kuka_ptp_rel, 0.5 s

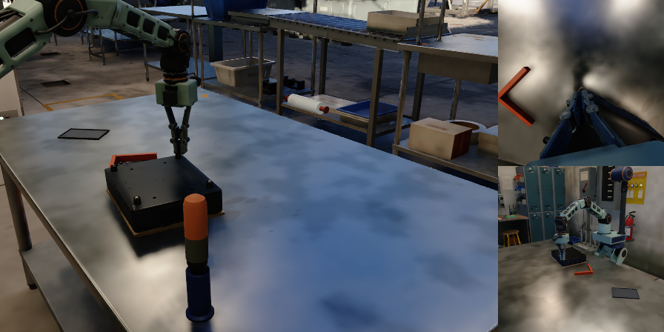R joints -12 56 13 57 -12 68 -13, 650 200 86, 0 -1 -100, 60 -80 1, 6. Torso joints 282. Base. Camera 83 -897 532, 54 75 -38, 81 -59 -1

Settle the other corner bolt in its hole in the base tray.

GRIP(3.3)
